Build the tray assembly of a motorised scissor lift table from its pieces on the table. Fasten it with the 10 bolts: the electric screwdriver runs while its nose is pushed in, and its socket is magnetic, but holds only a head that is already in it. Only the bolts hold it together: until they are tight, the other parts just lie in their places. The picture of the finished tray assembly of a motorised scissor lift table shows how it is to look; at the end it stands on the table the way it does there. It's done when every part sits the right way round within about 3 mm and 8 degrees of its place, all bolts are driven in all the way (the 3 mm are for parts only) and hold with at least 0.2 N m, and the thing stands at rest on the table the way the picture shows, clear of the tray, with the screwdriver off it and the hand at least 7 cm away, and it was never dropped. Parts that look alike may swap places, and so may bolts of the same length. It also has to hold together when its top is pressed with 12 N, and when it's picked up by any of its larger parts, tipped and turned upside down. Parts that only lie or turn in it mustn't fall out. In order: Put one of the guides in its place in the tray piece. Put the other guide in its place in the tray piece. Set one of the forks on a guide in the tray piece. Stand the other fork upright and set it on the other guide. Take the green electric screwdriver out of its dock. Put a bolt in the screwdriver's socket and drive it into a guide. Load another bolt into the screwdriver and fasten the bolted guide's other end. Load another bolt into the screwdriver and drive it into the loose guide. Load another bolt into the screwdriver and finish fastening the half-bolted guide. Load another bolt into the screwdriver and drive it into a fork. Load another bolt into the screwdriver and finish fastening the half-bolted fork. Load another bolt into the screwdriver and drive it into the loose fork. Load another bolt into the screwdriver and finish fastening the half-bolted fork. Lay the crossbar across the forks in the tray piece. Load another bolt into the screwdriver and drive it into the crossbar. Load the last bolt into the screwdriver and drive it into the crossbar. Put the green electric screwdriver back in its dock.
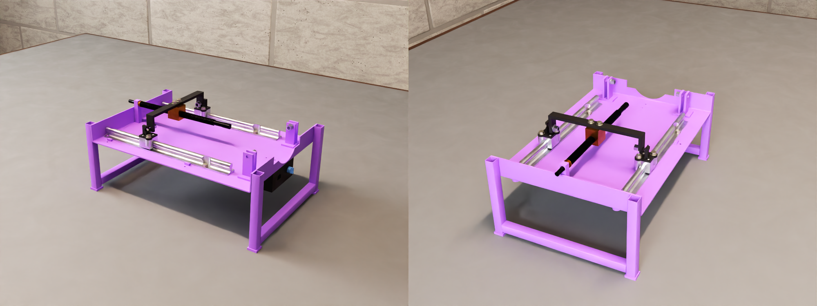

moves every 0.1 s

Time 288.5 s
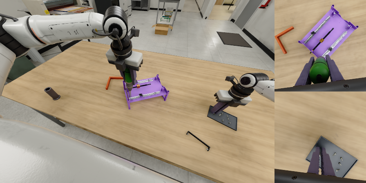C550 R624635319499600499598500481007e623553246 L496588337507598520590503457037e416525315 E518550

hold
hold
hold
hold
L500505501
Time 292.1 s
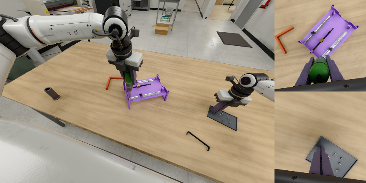C550 R624635319499600499598500481002e623553246 L496588337507598520590503457037e416525315 E518550

L500497500
hold
hold
L500500500
L500502500
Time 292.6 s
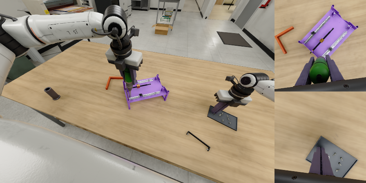C550 R624635319499600499598500481002e623552246 L496588337507598520590502457037e416525315 E518550

R500501500 L500504501
L500506501
hold
hold
hold
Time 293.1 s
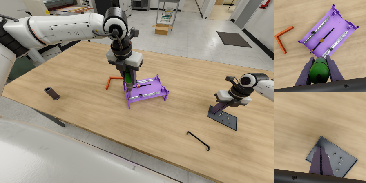C550 R624635319499600499598500481002e623553246 L496589337507598520590502457037e416526316 E518550

hold
hold
hold
hold
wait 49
R500500500
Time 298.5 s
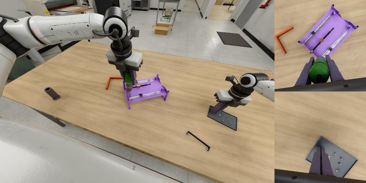C550 R624635319499600499598500481002e623553246 L496589337507598520590502457037e416526315 E518550

R500496500
R498491501501501501500
R493484500502502504500
R486478499504504507500
R477473499506508511500
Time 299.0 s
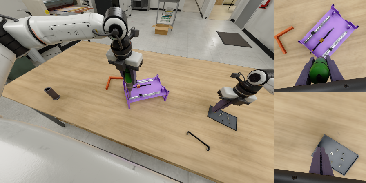C550 R619627319492600504597509476002e626551243 L496589337507598520590502457037e416526315 E518550

R468471499507511515500
R462473498507513518500e512496476
R459476498507515520500
R456482498505517521500
R454488497503519523500
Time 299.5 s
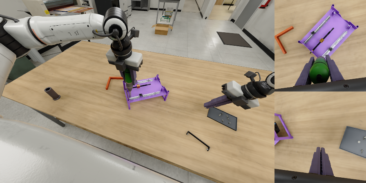C550 R600615318466592521580540456002e632550229 L496589337507598520590502457037e416526316 E518550

R453492497501520524500
R453495497499520525500
R454497497497520525500e503508482
R455498497495520526500
R457498496493520527500 L500501500500499500500
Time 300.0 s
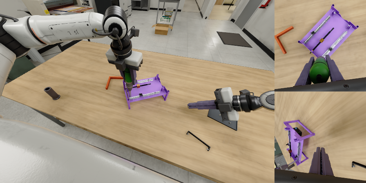C550 R574611316439570538532565431002e634554219 L496588337507598520590502457037e416526315 E518550

R459497496491519527500 L500497500500497500500
R461497497489518527500 L500491500500496500500
R462498497488516528500 L500483500500497500500
R463501496486515529500 L500469499500497500500
R466505496485514529500 L502465498500496500500e505481498
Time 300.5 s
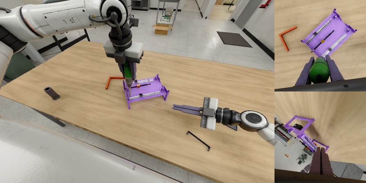C550 R551610314423540549469545416002e632563214 L496579337506598520593502463037e417522315 E518550

R467507496484512528500 L508468497500493500500
R470508497484510527500 L516474494500489500500
R473508501486508523500 L525484488501482500500
R475508504489506517500e480530499 L532493484501475500500
R479506505493503511500 L538499482500469500500
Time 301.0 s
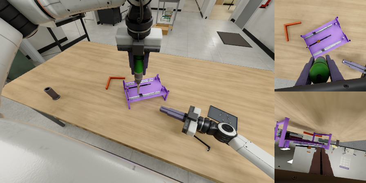C550 R535614315418519554445503416002e623580213 L509570331498598521600503496037e431513317 E518550

R483505505497502506500 L540501481500466499500
R489504505499501502500 L538505481500467499500
R493502503 L533508483500470499500
L525513486500476499500
R499500500 L518517490501484499500
